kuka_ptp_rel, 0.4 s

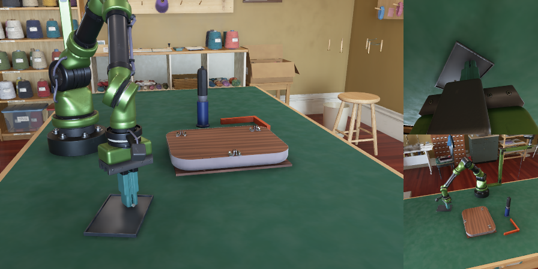R joints 45 39 -30 105 14 50 139, 158 -390 15, 0 0 -100, 88 48 0, 2. Camera 200 -1078 375, 15 94 -32, 99 -16 -1

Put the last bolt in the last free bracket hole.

PTP_REL {A1 -1.56, A2 -2.13, A3 -1.53, A4 -0.09, A5 -2.02, A6 2.76, A7 0.94}
GRIP(3.4)
